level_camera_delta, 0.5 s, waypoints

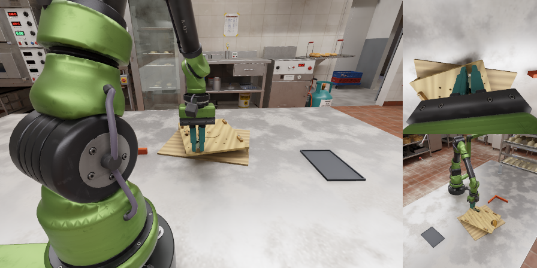R -14 264 479, 0 100 -5, -100 0 -8, 12. Camera 314, -1 43 90, 100 1 0

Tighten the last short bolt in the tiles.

R500500500500500500493
